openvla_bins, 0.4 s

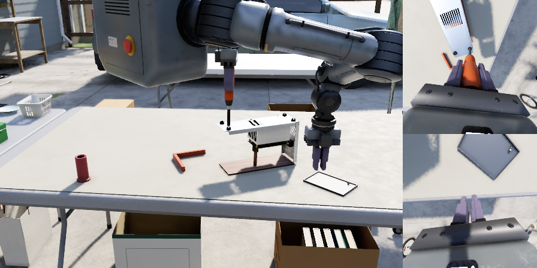R 358 95 1210, 2 93 36, 100 -1 -1, 12. L 91 -160 1311, 1 93 36, -14 35 -92, 35. Base. Camera 642, -2 -93 -36

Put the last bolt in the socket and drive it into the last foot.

141 130 139 130 227 166 32 129 111 121 128 128 128 67 128 128 128
